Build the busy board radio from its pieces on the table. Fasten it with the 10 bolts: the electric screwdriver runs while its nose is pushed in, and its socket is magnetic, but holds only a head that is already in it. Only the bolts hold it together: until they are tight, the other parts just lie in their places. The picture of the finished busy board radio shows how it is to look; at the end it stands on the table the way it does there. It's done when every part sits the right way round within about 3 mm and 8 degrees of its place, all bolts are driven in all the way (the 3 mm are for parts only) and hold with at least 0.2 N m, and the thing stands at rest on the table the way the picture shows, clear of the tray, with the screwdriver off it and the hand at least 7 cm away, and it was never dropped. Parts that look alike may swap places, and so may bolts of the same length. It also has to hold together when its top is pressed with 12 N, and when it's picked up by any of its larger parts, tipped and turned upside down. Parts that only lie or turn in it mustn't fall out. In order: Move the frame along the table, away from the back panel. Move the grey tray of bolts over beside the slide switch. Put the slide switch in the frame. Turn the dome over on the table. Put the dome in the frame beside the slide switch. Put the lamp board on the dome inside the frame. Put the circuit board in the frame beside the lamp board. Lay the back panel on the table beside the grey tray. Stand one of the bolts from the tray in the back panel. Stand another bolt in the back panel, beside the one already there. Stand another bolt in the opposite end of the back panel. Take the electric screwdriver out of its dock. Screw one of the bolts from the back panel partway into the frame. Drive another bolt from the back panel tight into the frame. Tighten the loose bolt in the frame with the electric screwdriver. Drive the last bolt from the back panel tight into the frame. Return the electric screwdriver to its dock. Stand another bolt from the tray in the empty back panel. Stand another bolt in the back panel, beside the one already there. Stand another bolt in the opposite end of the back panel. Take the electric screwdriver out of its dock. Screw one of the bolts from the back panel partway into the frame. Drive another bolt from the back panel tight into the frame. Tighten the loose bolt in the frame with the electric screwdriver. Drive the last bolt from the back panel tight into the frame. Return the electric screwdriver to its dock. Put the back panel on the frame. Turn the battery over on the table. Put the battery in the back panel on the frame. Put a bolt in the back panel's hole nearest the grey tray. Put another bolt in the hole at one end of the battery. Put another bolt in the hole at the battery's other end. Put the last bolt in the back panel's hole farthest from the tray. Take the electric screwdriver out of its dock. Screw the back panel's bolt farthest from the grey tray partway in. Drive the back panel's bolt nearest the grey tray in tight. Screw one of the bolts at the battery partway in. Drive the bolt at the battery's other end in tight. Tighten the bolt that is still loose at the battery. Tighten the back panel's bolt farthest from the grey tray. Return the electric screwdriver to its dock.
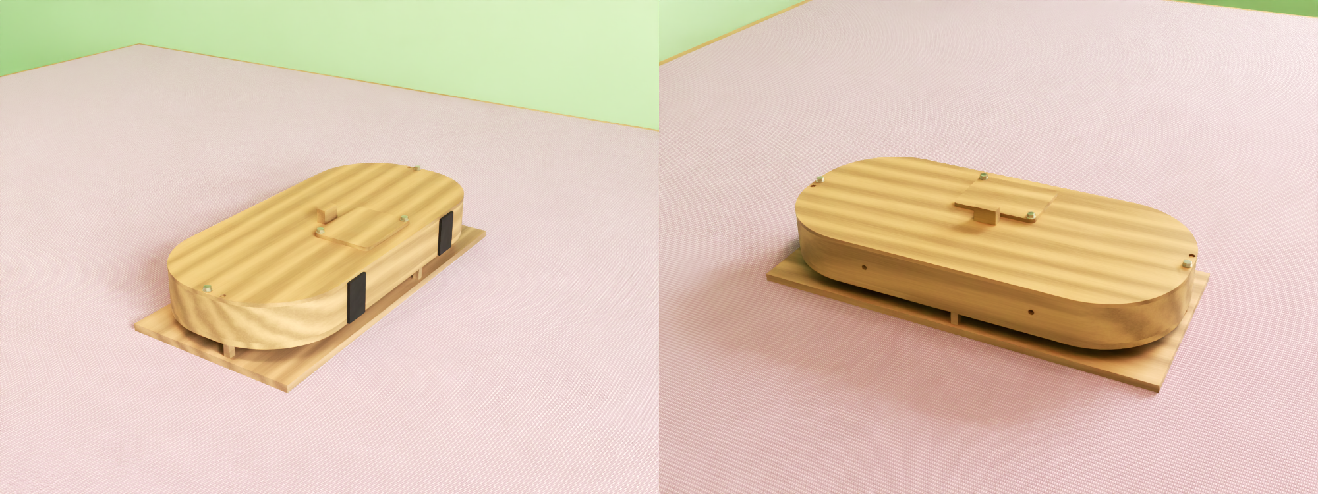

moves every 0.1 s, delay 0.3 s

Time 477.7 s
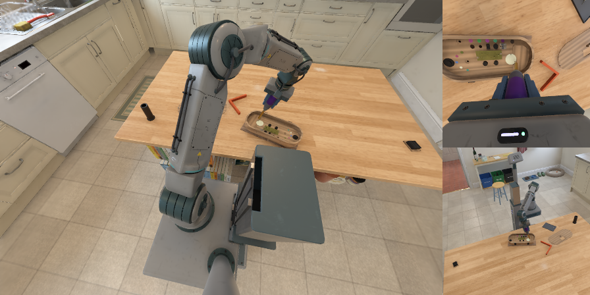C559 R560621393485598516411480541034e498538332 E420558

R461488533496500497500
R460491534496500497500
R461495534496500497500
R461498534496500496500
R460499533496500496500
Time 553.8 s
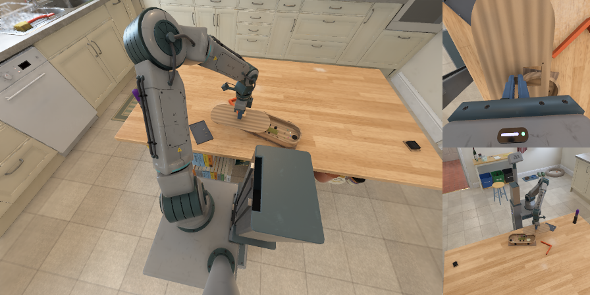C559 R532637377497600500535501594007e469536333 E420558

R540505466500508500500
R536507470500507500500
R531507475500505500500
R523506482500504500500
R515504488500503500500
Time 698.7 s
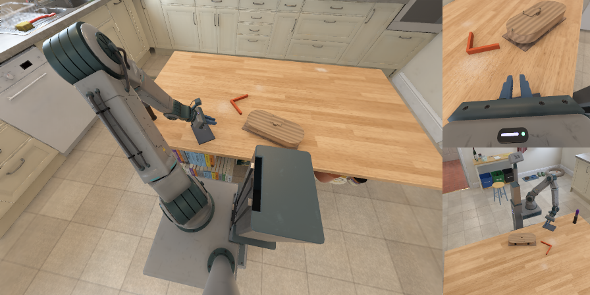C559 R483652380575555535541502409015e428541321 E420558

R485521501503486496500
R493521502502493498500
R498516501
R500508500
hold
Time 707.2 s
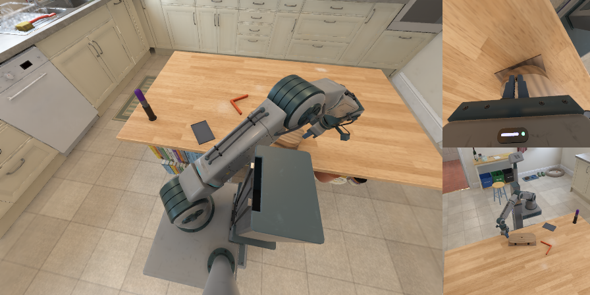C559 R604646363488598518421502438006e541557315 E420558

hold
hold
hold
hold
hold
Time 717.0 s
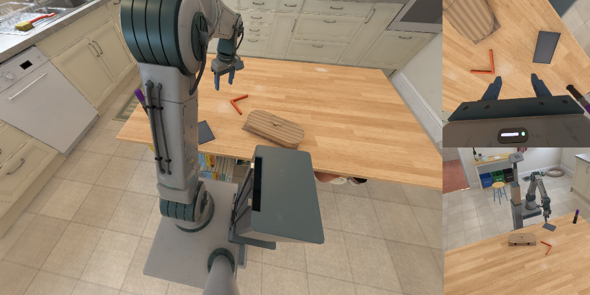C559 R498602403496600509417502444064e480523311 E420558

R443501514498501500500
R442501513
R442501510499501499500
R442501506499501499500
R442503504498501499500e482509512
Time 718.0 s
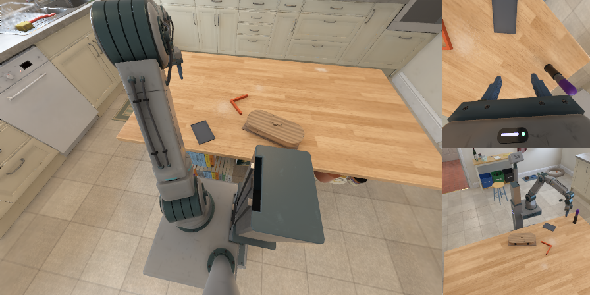C559 R436603413499600504415502447064e459530323 E420558

R444502493498501500500
R448501492498501499500
R455503493
R465504494499501500500
R477502496
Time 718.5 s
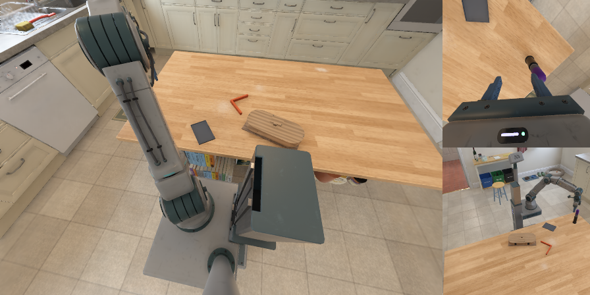C559 R406604411501600501414501449064e446537328 E420558

R487500498
R495500499500500500500
R499500500
hold
hold
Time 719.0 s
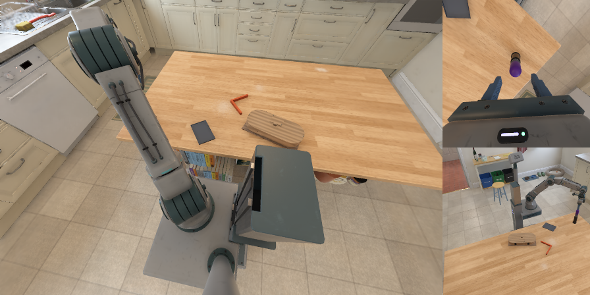C559 R393605409502600499414501450064e440540329 E420558

hold
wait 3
R501504500
R502510499
R503520499
R504529500
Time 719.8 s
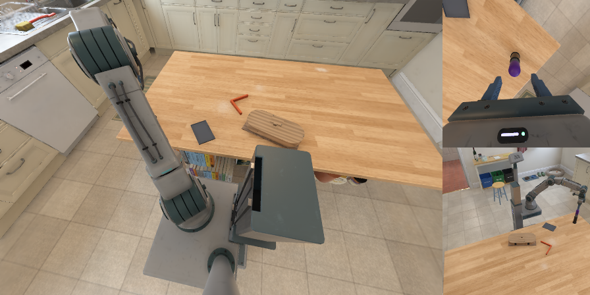C559 R392605409502600499414501449064e440540329 E420558

R503536500
R502539499
R500536499
R500531500
R500523501
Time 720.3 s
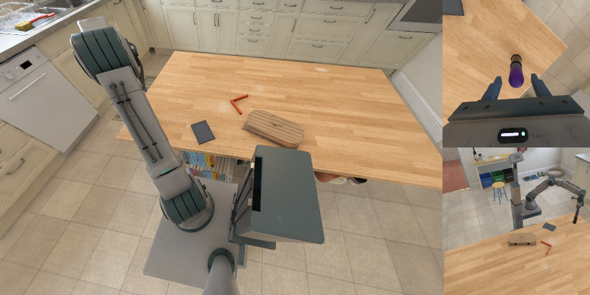C559 R394620408502600499414501449064e440542331 E420558

R500515500
R500508500
R500503500
hold
R501499500500500500460
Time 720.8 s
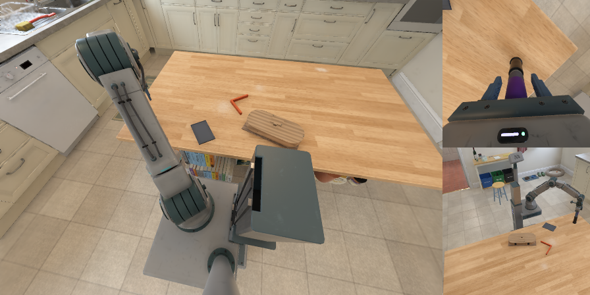C559 R394631408502600499414501449064e438544333 E420558

R500499500500500500460
R500500500500500500460
R500500500500500500490
R500500500500500500490
R500500500500500500490
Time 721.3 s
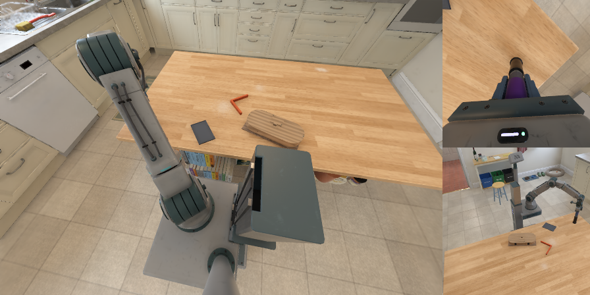C559 R394631409502600499414501449034e438545333 E420558

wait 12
R500498500
R500493500
R500484499e505495498
R499469499
R498456499
R498447499
R500444499
R503443500
R510448500500501500500
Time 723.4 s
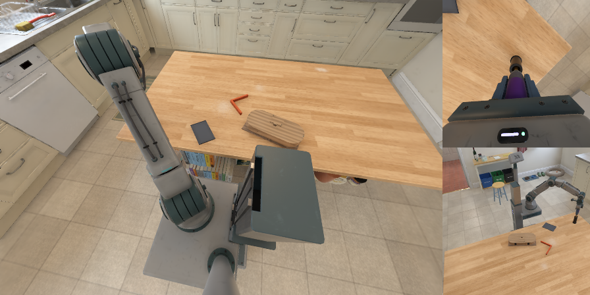C559 R394618408502600499414501449034e440541330 E420558

R528465503500504500500
R546484507500506500500
R555497510500508500500
R556501510500508500500
R556502509500508500500
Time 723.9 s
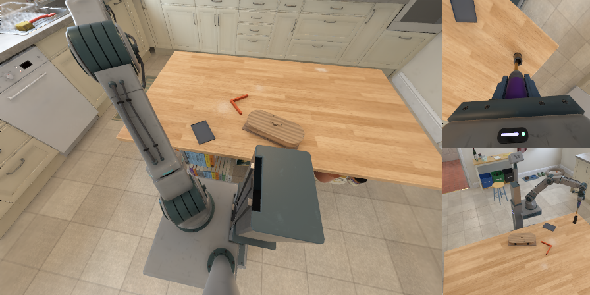C559 R399595409502600500413502451034e444537327 E420558

R557502507500508500500
R557502504500508500500
R556502500500508500500
R557501496500508499500
R558501493500507499500
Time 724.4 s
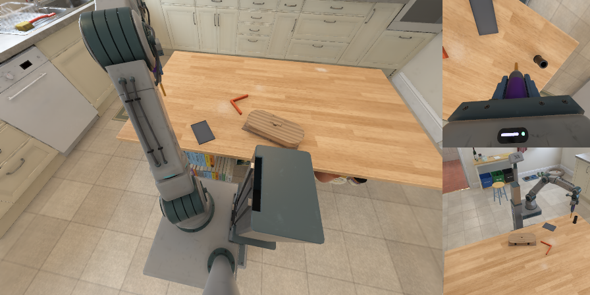C559 R431596414501600499406501465034e457531324 E420558

R558501492500507500500
R557501491500507500500
R556500489500507500500
R555499487500506500500e520494490
R556500487500506500500
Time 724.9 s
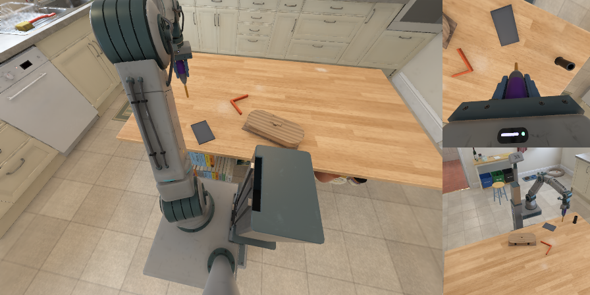C559 R458597412501600499403501477034e465527320 E420558

R556500488500507499500
R556501487500507499500
R557500486500507500500
R557500485500506500500
R557500484499506500500
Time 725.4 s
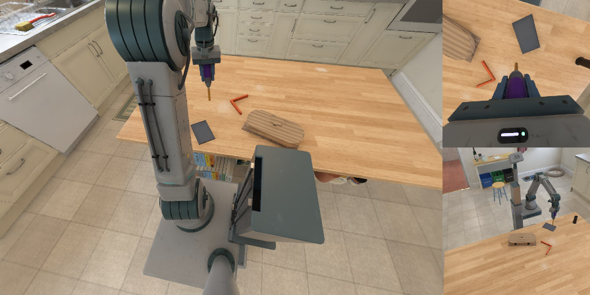C559 R487597406501600499401501489034e474525316 E420558

R556500485499507499500
R557500486500507500500
R557501487500506500500
R557502487500506500500
R556502486500507499500
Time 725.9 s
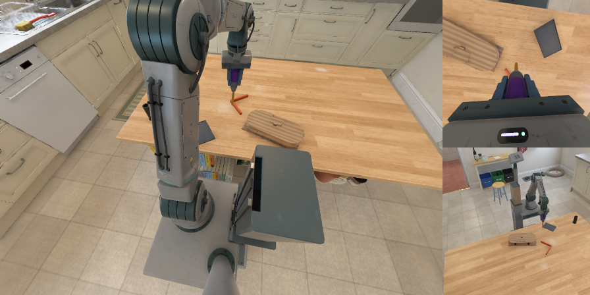C559 R520598398502600498400502502034e484525316 E420558

R555502484500507499500
R555501482500507499500
R555501481500507500500
R555501479501508500500
R554502477501508500500e529511501
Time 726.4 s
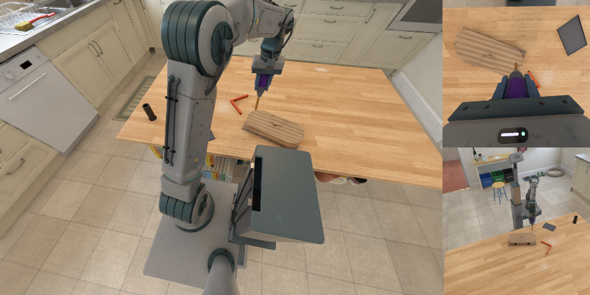C559 R550599391501600498401502513034e495530320 E420558

R553502477500508499500
R552502477500507499500
R551501476500508500500
R551500474500508500500
R549502474500508500500
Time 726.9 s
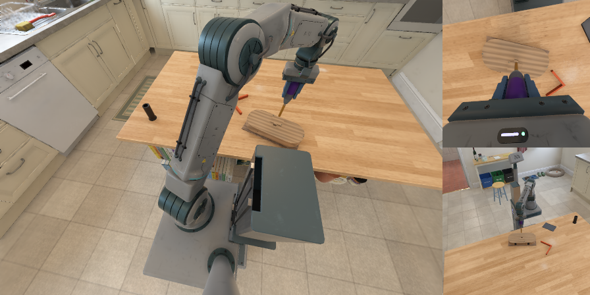C559 R576600381501600498403501526034e506534321 E420558

R545506478500507499500
R533514484500505499500
R520520490500503500500
R507519496
R502513499
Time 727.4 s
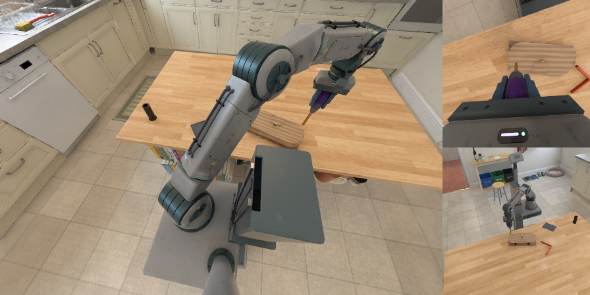C559 R604603368501600498408502540034e525546322 E420558

R499505500
R499501500
hold
hold
hold
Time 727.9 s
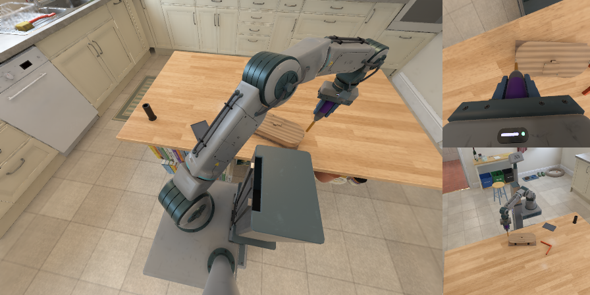C559 R607610366501600498409501541034e527548322 E420558

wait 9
R500502499
R499507498
R498512497
R498515497
R499514498
R500510499
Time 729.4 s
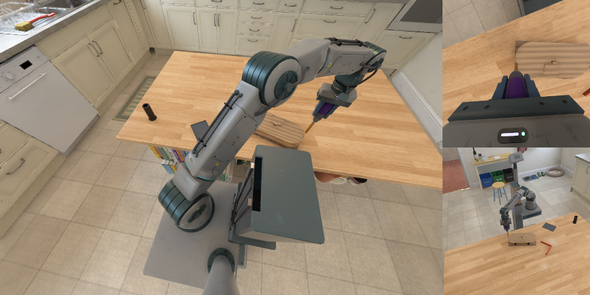C559 R607613365500600498409501541034e526548322 E420558

R500504500
hold
hold
hold
hold
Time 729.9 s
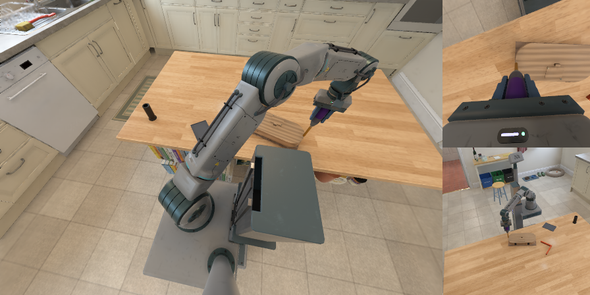C559 R607618365501600498409502541034e526548323 E420558

hold
hold
hold
R499500500501506500500
R500500500501516500500
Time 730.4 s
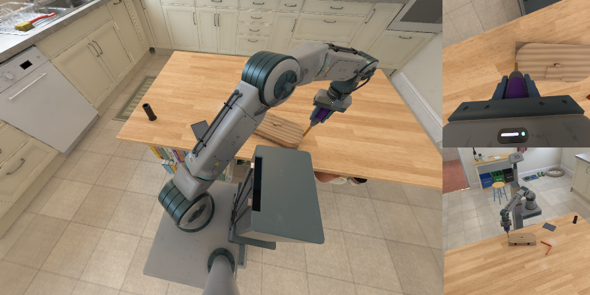C559 R607618365501600498409502541034e526548323 E420558

R499500501500525500500
R499500501500530500500
R499500500500533500500
R500500499501534500500
R500500499500534500500
